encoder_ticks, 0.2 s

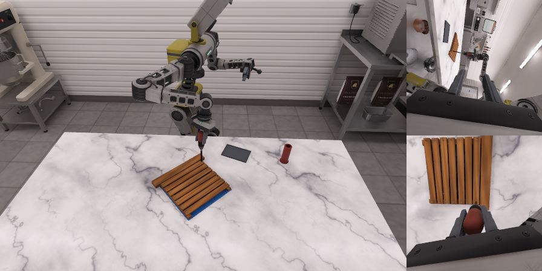R joints 83 112 -94 129 -104 88 128, 219 -480 184, -7 -19 -98, -94 34 0, 32. L joints -10 33 5 115 123 -80 -165, 309 142 238, 0 -100 1, 0 1 100, 40. Torso joints 435. Base. Camera 524 -1324 987, -25 72 -65, 95 32 -1
2987,3322,984,3518,865,3045,3507,32,1939,2428,2108,3361,3446,1133,165,40,435,0,0,2048

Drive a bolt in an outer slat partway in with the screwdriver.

2985,3321,980,3517,861,3040,3509,0,1940,2428,2107,3361,3445,1133,166,40,435,0,0,2048
